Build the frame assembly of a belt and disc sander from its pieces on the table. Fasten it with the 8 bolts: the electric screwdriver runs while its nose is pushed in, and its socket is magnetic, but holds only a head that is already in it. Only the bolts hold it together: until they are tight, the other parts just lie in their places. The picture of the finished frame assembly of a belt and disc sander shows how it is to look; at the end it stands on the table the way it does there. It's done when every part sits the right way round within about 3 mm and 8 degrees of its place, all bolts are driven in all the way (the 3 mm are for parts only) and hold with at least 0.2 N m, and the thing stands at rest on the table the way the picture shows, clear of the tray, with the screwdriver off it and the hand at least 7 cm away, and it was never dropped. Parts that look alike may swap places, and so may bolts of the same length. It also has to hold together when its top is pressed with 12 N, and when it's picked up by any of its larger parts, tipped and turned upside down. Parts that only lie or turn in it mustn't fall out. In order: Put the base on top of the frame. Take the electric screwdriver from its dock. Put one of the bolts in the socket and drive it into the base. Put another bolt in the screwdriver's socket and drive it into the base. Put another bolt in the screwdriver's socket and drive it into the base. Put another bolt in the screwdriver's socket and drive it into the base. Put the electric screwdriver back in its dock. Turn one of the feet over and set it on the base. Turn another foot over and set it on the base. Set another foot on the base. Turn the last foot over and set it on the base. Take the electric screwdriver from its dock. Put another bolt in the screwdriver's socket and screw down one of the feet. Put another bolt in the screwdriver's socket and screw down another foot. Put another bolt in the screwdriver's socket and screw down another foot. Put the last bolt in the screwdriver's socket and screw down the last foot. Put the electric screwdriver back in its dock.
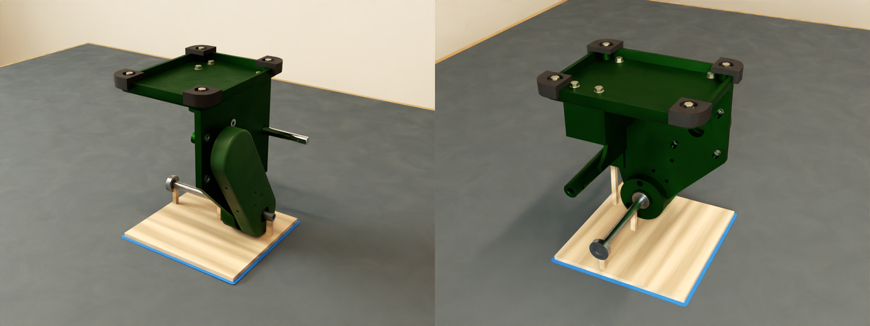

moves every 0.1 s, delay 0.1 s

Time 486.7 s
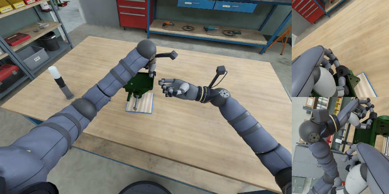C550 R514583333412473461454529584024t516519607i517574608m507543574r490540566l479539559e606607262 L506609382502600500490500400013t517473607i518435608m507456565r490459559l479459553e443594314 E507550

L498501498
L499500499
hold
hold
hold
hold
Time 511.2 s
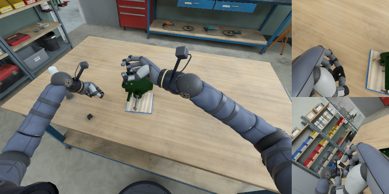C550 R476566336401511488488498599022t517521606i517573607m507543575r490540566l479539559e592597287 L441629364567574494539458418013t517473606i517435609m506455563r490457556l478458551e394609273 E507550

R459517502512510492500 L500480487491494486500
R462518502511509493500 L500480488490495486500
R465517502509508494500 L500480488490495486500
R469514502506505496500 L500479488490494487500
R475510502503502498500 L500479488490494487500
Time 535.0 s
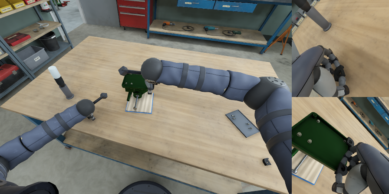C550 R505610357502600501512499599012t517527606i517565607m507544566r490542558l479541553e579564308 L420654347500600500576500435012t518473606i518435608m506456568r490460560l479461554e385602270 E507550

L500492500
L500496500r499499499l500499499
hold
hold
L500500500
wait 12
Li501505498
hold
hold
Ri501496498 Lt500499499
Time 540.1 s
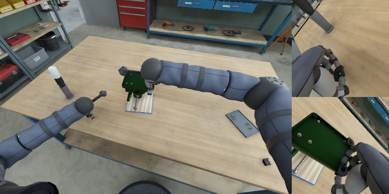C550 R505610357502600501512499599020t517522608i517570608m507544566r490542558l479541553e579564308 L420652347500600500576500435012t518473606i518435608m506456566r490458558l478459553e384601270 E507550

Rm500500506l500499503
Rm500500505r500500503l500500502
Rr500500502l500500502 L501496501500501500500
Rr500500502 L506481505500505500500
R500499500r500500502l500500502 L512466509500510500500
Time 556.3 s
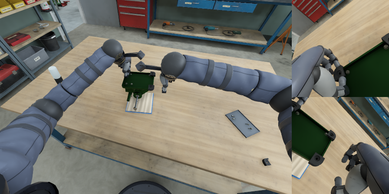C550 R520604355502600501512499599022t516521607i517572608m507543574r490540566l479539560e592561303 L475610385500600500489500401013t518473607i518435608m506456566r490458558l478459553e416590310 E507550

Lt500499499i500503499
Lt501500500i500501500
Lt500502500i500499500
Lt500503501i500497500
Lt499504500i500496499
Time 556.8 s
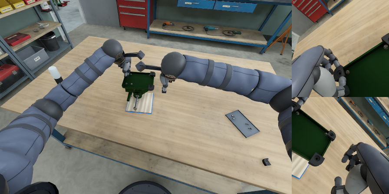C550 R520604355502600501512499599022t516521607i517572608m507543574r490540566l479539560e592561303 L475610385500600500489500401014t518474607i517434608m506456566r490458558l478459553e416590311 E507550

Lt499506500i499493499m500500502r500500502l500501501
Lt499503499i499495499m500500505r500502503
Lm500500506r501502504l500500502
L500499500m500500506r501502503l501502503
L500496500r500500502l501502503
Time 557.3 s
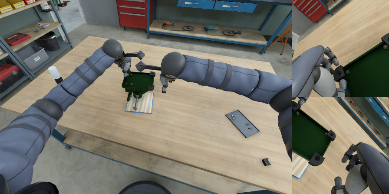C550 R520604355502600501512499599022t516521607i517572608m507543574r490540566l479539560e592561303 L475610385500600500489500401023t517479607i517427607m506456570r490460561l478460554e416590311 E507550

L500492500r500500502l501502503
L500487500m500500501r500500502l500500502
L500487499r500500502
L500490499l500499501
L500493500r500499501l500499501
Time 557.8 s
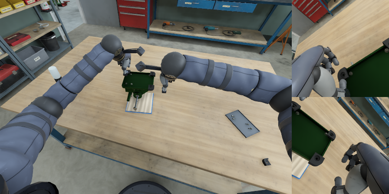C550 R520604355502600501512499599022t516521607i517572608m507543574r490540566l479539560e592561303 L475605385500600500489500401022t517479607i517427607m506456574r490460565l479462558e416587312 E507550

hold
Ll500500501
hold
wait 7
R499500498499499501500
R498500497498498502500e502506498
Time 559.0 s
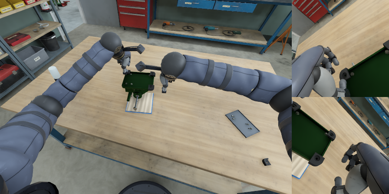C550 R520604355502600501512499599022t516521607i517572608m507543574r490540566l479539560e592561303 L475603385500600500489500401022t517479607i517427607m506456574r490460566l479461559e416587312 E507550

R497501496498497503500e502511497
R496501496497497504500e502515496
R497500495496496505500e502517495
R497500494496495506500e503520494
R499500494495494507500e504522492
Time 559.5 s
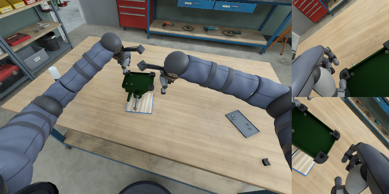C550 R518604353495600495505505600022t516521607i517572608m507543574r490540566l479539560e594570300 L475604385500600500489500401022t517479607i517427607m506456574r490460566l479461559e416587312 E507550

R501499495495494507500e504524490
R504499495496494508500e504526488
R507500495496494509500e505529485
R510500496497494509500e504530483
R515500496497495509500e504531480
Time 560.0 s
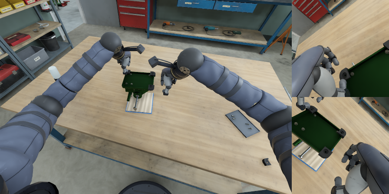C550 R519603350482597486494513599022t516521607i517572608m507543574r490540566l479539560e596581295 L475603385500600500489500401022t517479607i517427607m506456574r490460566l479461559e416587312 E507550

R521502496498495510500e505531477
R526504496499495510500e506531474
R531505496500496509500e505530472
R536507496501498508500e505529469
R541510494502499507500e505527466
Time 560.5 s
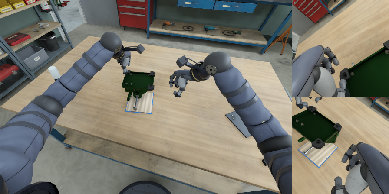C550 R530605347466592481482513597022t516521607i517572608m507543574r490540566l479539560e598598282 L475603385500600500489500401022t517479607i517427607m506456574r490460566l479461559e416587312 E507550

R545512491503499506500e505526464
R550514488504500505500e505523462
R554516486504501503500e505520460
R556517482504502501500e505516460
R557517478505502500500e505514459
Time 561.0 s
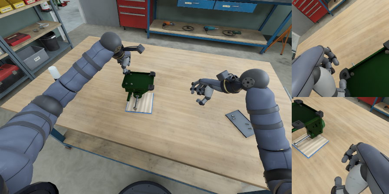C550 R556611342457589487480505598022t516521607i517572608m507543574r490540566l479539560e601612261 L475603385500600500489500401022t517479607i517427607m506456574r490460566l479461559e416587312 E507550

R558516475505503498500e505511459
R558515471504503496500e504507459
R556513468504503494500e504504460
R555511466504503493500e504502461
R552509465504502492500
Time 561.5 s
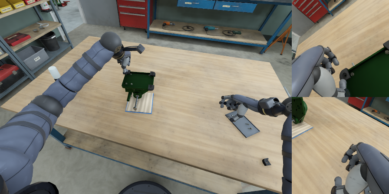C550 R591621326462592499486496599022t516521607i517572608m507543574r490540566l479539560e604618233 L475603385500600500489500401022t517479607i517427607m506456574r490460566l479461559e416587312 E507550

R549506464503502491500e504497465
R546503464502502490500
R542501465502502490500
R537498466501501490500
R533496468501500490500
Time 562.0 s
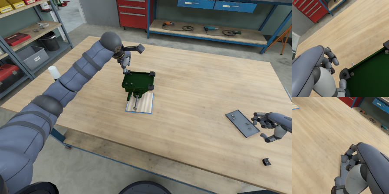C550 R616623308477597506489492599022t516521607i517572608m507543574r490540566l479539560e605616218 L475603385500600500489500401022t517479607i517427607m506456574r490460566l479461559e416587312 E507550

R529496472500500491500
R525495475500500492500e503491481
R521494478500500492500
R517495482500500493500
R513496486500500495500
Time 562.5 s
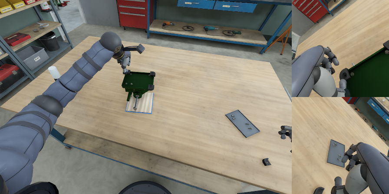C550 R633620292495600507488492599022t516521607i517572608m507543574r490540566l479539560e606611205 L475603385500600500489500401022t517479607i517427607m506456574r490460566l479461559e416587312 E507550

R509497490499500497500e502495492
R505498494499500498500
hold
hold
hold
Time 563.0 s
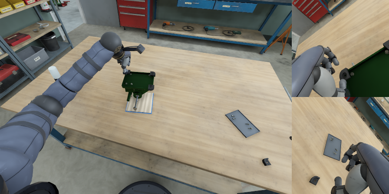C550 R637619288499600507488493599022t516521607i517572608m507543574r490540566l479539560e606610203 L475603385500600500489500401022t517479607i517427607m506456574r490460566l479461559e416587312 E507550

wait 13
R500506500i500501500
R500523500
R500538500
R500546500
R500547500
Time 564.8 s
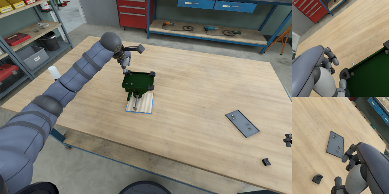C550 R637631288499600506487493599023t516521607i517573608m507543574r490540566l479539560e601614202 L475603385500600500489500401022t517479607i517427607m506456574r490460566l479461559e416587312 E507550

R500545500501500499500
R500538500
R500525500
R500513500
R500505500
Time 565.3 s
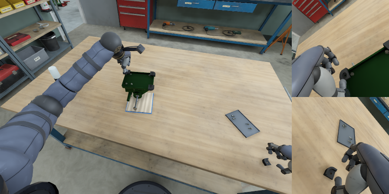C550 R637650288499600507487493599023t516521607i517573608m507543574r490540566l479539560e595617201 L475603385500600501489500401022t517479607i517427607m506456574r490460566l479461559e416587312 E507550

hold
hold
hold
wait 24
R500502500
R500505500
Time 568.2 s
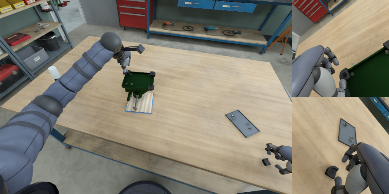C550 R637652288500600507488493599023t516521607i517573608m507543574r490540566l479539560e594618201 L475603385500600500489500401022t517479607i517427607m506456574r490460566l479461559e416587312 E507550

R500509500
R500513499
R499513499
R499510500
R500508500
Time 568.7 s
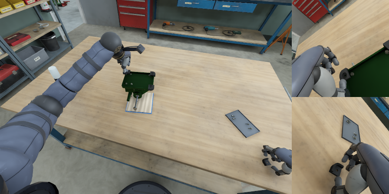C550 R637657288499600507487493599023t516521607i517573608m507543574r490540566l479539560e593619201 L475603385500600500489500401022t517479607i517427607m506456574r490460566l479461559e416587312 E507550

R500505500
R500503500
hold
Rt501500500
R500502500t501505500i500495500
hold
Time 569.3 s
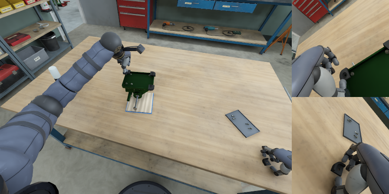C550 R637659288500600507488493599022t516521606i517572608m507543574r490540566l479539560e593619202 L475603385500600501489501401022t517479607i517427607m506456574r490460566l479461559e416587312 E507550

Ri501495500
Ri501495500
Ri501495500
Ri500495500
Rt501503500i500495500
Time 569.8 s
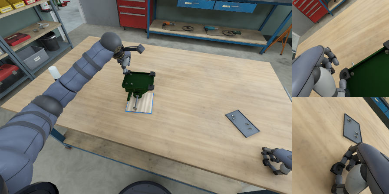C550 R637659288500600507488493599015t517525606i518565608m507543574r490540566l479539560e593619202 L475603385500600501489501401022t517479607i517427607m506456574r490460566l479461559e416587312 E507550

Rt500501500i500499499
Rt500503499i500497498m500500498r500500498l500500498
Rt500503499i501496498m500500497r500500497
Rt501504499i501495498m500500497l500500497
Rm500500497r500500497
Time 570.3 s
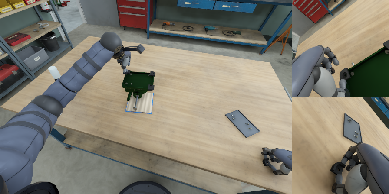C550 R637659288500600507488493599013t517526606i518564608m507543571r490540563l479540557e593619202 L475603385500600501489501401022t517479607i517427607m506456574r490460566l479461559e416587313 E507550

Rm500500497r500500497l501500498
Rm500500497l501501498
R499501501m500500497r500500497l501501498
R499498501t500503498m500500497l500500498
R499494501m500500497r500501497l500500498
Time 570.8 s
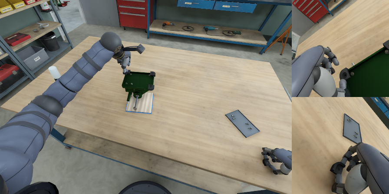C550 R637658288499600507488493599013t518527607i518565608m507544567r490540560l479540554e592619202 L475603385500600501489501401022t517479607i517427607m506456574r490460566l479461559e416587312 E507550

R500488500m500500497l500500498
R500486499r500501498l500501498
R500490499m500501498
R500494500r499501498l500501499
hold
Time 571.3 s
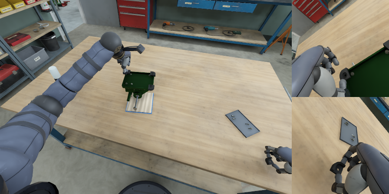C550 R637653288500600507488493599013t518527607i518565608m507544563r490542557l479541552e594618201 L475603385500600501489500401022t517479607i517427607m506456574r490460566l479461559e416587312 E507550

Rr499501499l500501499
Rr500501499
hold
Rt499503498r500501500
hold
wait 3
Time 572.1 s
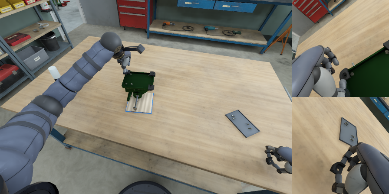C550 R637653288499600507488493599013t517527607i518565608m507545563r490543556l478542551e594618201 L475603385500600500489500401022t517479607i517427607m506456574r490460566l479461559e416587312 E507550

hold
hold
Ri501495499
Rt499504497
hold
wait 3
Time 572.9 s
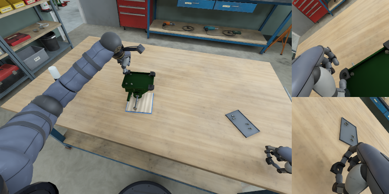C550 R637653288499600507488493599013t516527607i518565608m507545563r490543556l478542551e594618201 L475603385500600500489500401022t517479607i517427607m506456574r490460566l479461559e416587312 E507550

Rt500503498
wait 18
Rt501503497
hold
hold
hold
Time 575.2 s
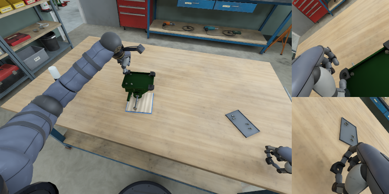C550 R637653288499600507488493599013t517527607i518565608m507545563r490543556l478542551e594618201 L475603385500600500489500401022t517479607i517427607m506456574r490460566l479461559e416587312 E507550

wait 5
Rt499503498
hold
hold
hold
hold
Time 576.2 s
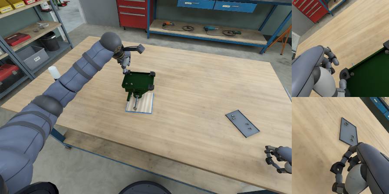C550 R637653288499600507488493599013t517527607i518565608m507545563r490543556l478542551e594618201 L475603385500600500489500401022t517479607i517427607m506456574r490460566l479461559e416587312 E507550

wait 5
R496496501498501501500 L500500500500501500500
R485483505494503502500 L499498499501502500500
R474472509491506503500e507498506 L498495497503504500500
R467469511488508504500 L497492494506507500500
R463470512485508504500 L496490491508509499500
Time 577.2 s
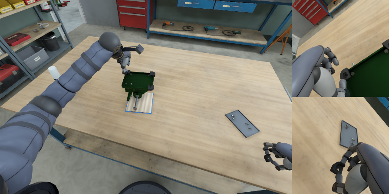C550 R628645290496600497494503600013t517527607i518565608m507545563r490543556l478542551e597617203 L475602384500600504484504401022t517479607i517427607m506456574r490460566l479461559e413587311 E507550

R461472512485508504500 L495487490510511498500
R460474512485509505500 L494486488512513498500
R460475513485509505500e525490532 L494485487512514499500
R459476514486509505500e535478532 L494485487511514499500
R458478514486509505500e539470534 L493485488511514498500e473497482
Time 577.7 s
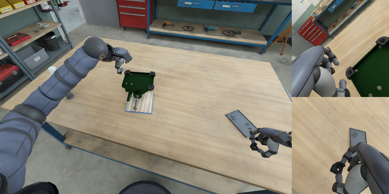C550 R609631296487595473508528596012t517527607i518565608m507545563r490543556l478542551e607614215 L473595379504597522464522409022t517479607i517427607m506456574r490460566l479461559e403588304 E507550

R457480513485509505500e535467540 L493486488512514498500
R457480513485509505500e526469545 L493487488512514498500
R457480513486509506500e515476549 L492488487511513498500
R456481513486510506500e506482551 L491487487511513498500
R456481513485510506500e498486552 L492488487512514498500
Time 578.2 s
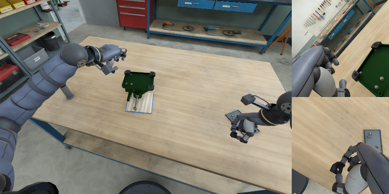C550 R585619302474583451520554582012t517527607i518565608m507545563r490543556l478542551e623598238 L469587373515590541444542429022t517479607i517427607m506456574r490460566l479461559e389586293 E507550

R455481514485509506500e492487551 L492488487512514498500
R455482514486509505500e489487548 L492489486512514498500
R456482513486509505500e487487545 L491490486511514498500
R457483513486509505500e485487542 L491491485511514499500
R457484513486509505500e484485538 L491490485512514499500
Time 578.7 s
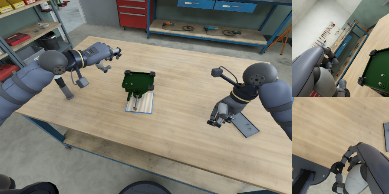C550 R560609308457564436527576559012t517527607i518565608m507545563r490543556l478542551e619590265 L465580366531578554430557457022t517479607i517427607m506456574r490460566l479461559e376579281 E507550

R456484513486509505500t501503498e484482535 L491491486512514498500
R456484512486509505500e484479533 L491491487511514498500
R455484512485509505500e483478531 L491492486511514498500
R455485512485509505500e482477529 L491493485512514498500
R456485512486509504500e482477527 L491494484512514498500
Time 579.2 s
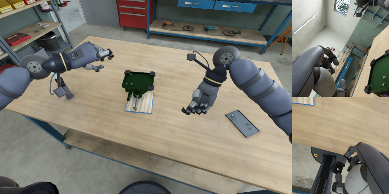C550 R534599315441541430527591531012t517527607i518565608m507545563r490543556l478542551e609580285 L461575358547565560424565490022t517479607i517427607m506456574r490460566l479461559e369575270 E507550

R456485513486510504500e477484525 L492494484512514499500
R456485513486510505500 L492495483512514499500
R456486512486509505500 L491497483512515498500
R455487511486509505500 L492499483512515499500
R455486512486509505500 L492500483512514499500
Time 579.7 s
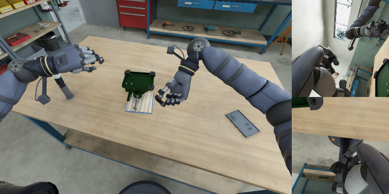C550 R509590322427516433522597500012t517527607i518565608m507545563r490543556l478542551e595574299 L456571350565549559428565525022t517479607i517427607m506456574r490460566l479461559e374589265 E507550

R455487511486509504500 L493502483511514499500
R455488510486509504500 L494504483511515499500
R455489510486509505500t499503498 L495505483512515499500
R455491511485510505500 L496507483512515499500
R456492510486510504500 L498508485511514499500
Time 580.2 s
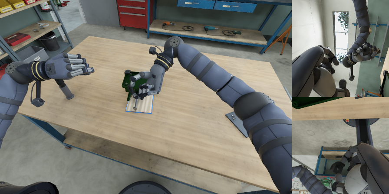C550 R483582329417493445512595470012t517527607i518565608m507545563r490543556l478542551e576576306 L453571340580534549441558556022t517479607i517427607m506456574r490460566l479461559e380598265 E507550

R461493509488508504500e472501504 L502508489509512499500
R469494507490506503500 L508508494507509500500
R479496504493505502500 L514508501
R488497502496503502500 L517506505
R496499501 L514504504500501500500e504501507
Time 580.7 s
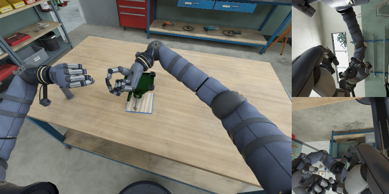C550 R463578334411477461500586449012t517528607i518565608m507545563r490543556l478542551e560578308 L457576336589526538454548574022t517479607i517427607m506456574r490460566l479461559e386603269 E507550

L508502503
L503501501
hold
hold
L500500500
hold
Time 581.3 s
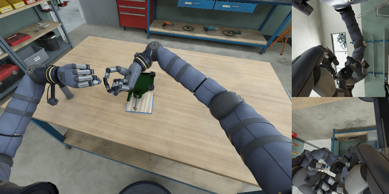C550 R462578334411476461500586448012t517528607i518565608m507545563r490543556l478542551e560578308 L459577337589526538454548575022t517479607i517427607m506456574r490460566l479461559e386603271 E507550

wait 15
Rt500503498
hold
hold
hold
hold
hold
hold
hold
L502500500501499501500
L505501501502498501500
L508501502502497501500
L510501503502498501500
L509502503
